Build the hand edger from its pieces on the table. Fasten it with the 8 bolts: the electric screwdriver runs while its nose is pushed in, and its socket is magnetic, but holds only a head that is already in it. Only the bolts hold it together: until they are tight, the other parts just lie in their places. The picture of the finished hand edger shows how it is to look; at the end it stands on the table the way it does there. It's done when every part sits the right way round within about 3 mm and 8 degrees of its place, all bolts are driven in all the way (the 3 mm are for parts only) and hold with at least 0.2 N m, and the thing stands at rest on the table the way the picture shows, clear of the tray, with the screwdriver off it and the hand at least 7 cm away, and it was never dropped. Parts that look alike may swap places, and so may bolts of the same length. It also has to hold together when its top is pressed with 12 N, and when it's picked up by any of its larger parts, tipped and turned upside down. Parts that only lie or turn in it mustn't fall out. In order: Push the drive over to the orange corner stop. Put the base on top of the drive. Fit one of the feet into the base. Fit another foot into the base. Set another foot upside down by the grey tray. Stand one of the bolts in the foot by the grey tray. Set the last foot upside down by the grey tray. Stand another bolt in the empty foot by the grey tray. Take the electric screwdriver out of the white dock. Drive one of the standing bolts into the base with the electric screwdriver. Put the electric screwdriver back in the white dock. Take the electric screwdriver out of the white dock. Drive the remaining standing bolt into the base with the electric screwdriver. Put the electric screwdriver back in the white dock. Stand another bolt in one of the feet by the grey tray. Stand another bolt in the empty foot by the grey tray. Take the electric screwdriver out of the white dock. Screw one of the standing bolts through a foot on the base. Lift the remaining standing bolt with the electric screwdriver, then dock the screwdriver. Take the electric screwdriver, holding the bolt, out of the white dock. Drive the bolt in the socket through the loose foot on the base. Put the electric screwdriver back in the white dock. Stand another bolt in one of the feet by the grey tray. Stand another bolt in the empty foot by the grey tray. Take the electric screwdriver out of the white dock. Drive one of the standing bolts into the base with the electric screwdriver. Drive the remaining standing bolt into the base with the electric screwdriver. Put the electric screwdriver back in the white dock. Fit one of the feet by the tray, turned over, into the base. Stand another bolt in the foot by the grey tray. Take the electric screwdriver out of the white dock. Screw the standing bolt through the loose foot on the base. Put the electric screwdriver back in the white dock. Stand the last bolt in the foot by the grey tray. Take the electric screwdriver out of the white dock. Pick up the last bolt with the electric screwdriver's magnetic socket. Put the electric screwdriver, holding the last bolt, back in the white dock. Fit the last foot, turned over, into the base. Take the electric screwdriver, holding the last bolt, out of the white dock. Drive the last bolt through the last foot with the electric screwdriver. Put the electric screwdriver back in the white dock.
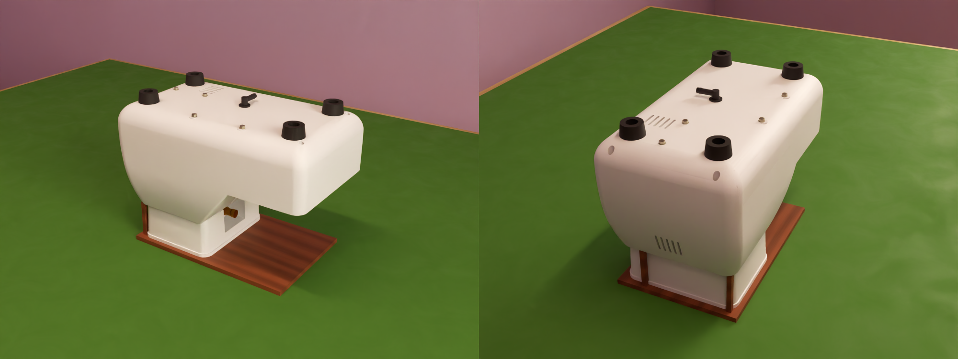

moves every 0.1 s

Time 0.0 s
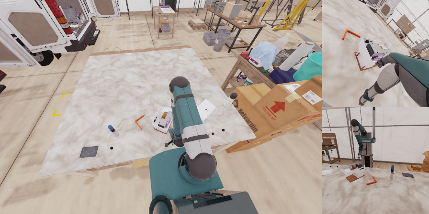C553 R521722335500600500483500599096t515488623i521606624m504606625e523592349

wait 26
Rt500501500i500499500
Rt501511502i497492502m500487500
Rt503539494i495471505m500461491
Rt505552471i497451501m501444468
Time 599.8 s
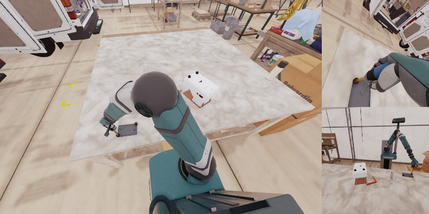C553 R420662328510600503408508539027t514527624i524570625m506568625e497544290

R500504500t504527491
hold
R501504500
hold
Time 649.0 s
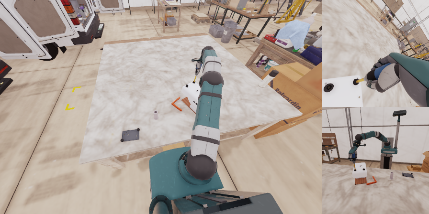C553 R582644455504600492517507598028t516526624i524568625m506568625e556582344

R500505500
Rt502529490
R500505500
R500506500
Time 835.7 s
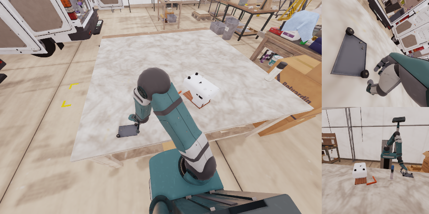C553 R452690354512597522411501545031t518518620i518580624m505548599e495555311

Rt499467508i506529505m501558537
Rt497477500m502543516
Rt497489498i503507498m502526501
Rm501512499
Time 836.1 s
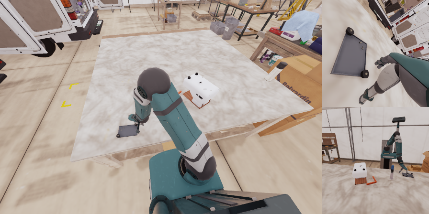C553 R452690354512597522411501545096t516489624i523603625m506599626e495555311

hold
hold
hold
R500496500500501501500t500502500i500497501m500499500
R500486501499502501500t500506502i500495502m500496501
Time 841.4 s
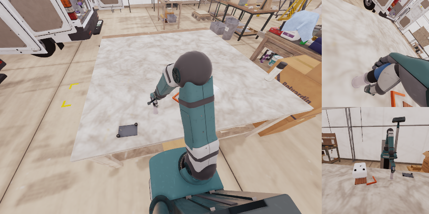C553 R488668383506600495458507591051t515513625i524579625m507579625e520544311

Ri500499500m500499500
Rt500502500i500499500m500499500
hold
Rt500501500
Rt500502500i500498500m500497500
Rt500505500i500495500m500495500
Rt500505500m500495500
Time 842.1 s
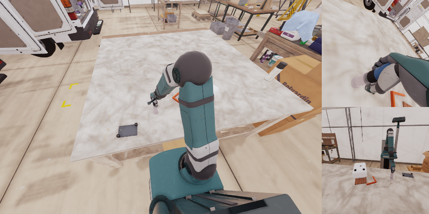C553 R489668384506600495458507591044t515517625i524576625m506575625e520544311

Rt500505500i500495500m500495500
Rt500505500i500495500m500495500
Rt500505500i500495500m500495500
Rt500505500i500498500m500499500
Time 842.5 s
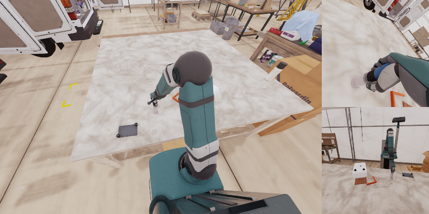C553 R489668384506600495458507591033t515523625i524571626m506570626e520544311

Rt500502500i500501500
R500502499t500503499i500498500m500497499
R500504500t500505498i499496499m500495498
R500505500
R501505499t500506499i499496499m500496499
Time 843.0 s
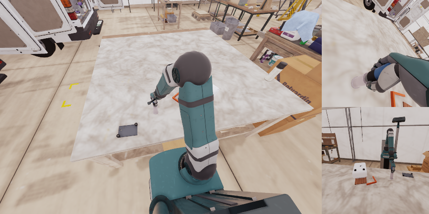C553 R488669384506600496458507591031t515524624i524569625m506569625e520544312

hold
R501505499i500497500
hold
hold
R501506499
hold
R501505499
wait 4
Rt501506499
hold
hold
Rt501513498i499494499m500494499
Rt502522494i499489497m500490497
Rt503530490i498485496m499486495
hold
Rt503530490i498485496m499486495
hold
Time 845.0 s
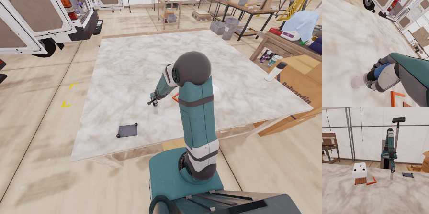C553 R488669384506600496458506591028t515525624i524568625m506568625e520544312

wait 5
R501500499
R501490499
R500476500i497485495
R500462501
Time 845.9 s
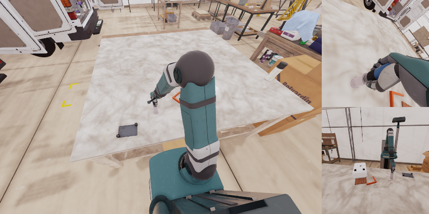C553 R489664383507600495458507591028t515525624i524568626m506568625e521542308

R500457501
R500458499
R498460497
R493460495500498500500t502530489
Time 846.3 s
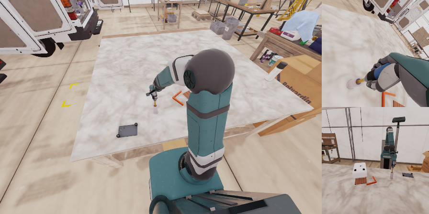C553 R488647383506600495458507591028t516525624i523568625m505568625e526536297

R484463492500496500500
R474469485500493500500
R467480478500491500500
R464493474500490500500
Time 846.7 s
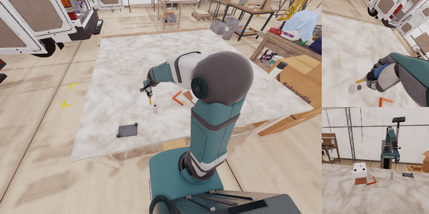C553 R478634377507600496450507586028t515525624i523568625m505568625e527534289

R464508473500490500500
R465520474500491501500
R466527474500491501500
R467530473500491500500
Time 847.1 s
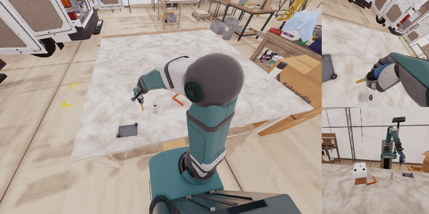C553 R466639368507600497439506579028t515525624i523568625m505568625e522534289

R469530473500491500500
R471529472500492501500
R476526474500493501500
R482519480500494500500
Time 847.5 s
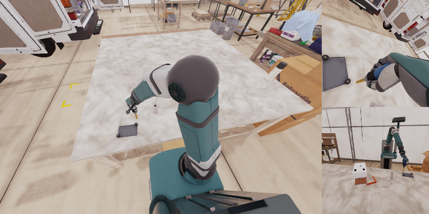C553 R453653356507600498429506570028t515525624i523568625m505568625e515537293

R488511488
R495505494500499501500
hold
hold
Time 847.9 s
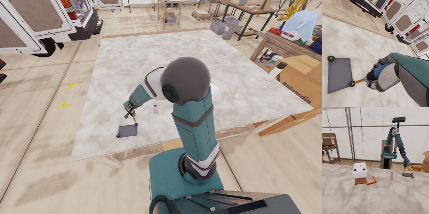C553 R450657353507600499427506568028t515525624i523568625m505568625e512538294

hold
hold
hold
hold
hold
Rt502529490
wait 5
Rt501530489
hold
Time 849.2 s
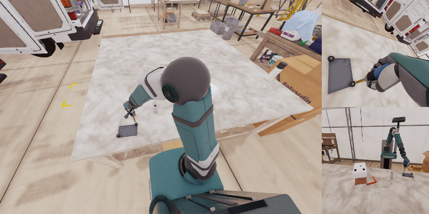C553 R450657353507600499427506568028t515525624i523568625m505568625e512538294

hold
hold
hold
R500500499t503529490
R501506497500499499500
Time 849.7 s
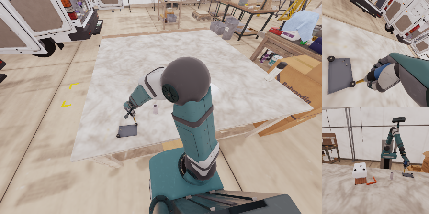C553 R450657353507600499427506568028t514525624i523568625m505568625e512538294

R501510496
R500511496500499500500
R500510497500499500500
R501507498
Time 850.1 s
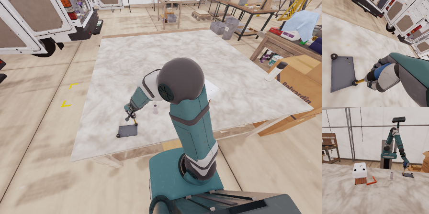C553 R450662351508600499426507566028t514525624i523568625m505568625e510540296

R500504499
R500502499
hold
hold
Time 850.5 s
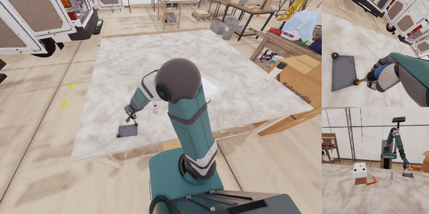C553 R450663351508600498425507566028t514525624i523568625m505568625e509540296

hold
hold
Rt504530489
hold
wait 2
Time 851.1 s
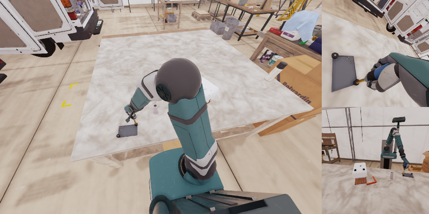C553 R450663351508600498425507566028t515525624i523568625m505568625e509540296

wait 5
R500500501
R499503502
R499505501
R500505500
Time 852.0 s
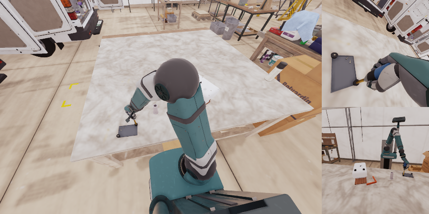C553 R450664351508600498425507566028t515525624i523568625m505568625e508541297

R501505500
hold
R500504500
Rt503530489
